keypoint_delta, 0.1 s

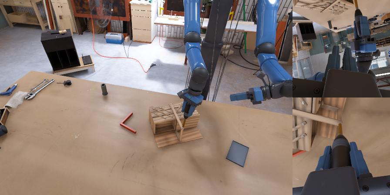R 210 683 649, -15 98 -11, 64 1 -77, 33. L 427 589 655, -84 47 28, -48 -40 -78, 10. Base. Camera 948, -1 67 75, 100 1 0

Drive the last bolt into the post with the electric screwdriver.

R501501501520501474478501524 L500500500497498497502502504 B500500500
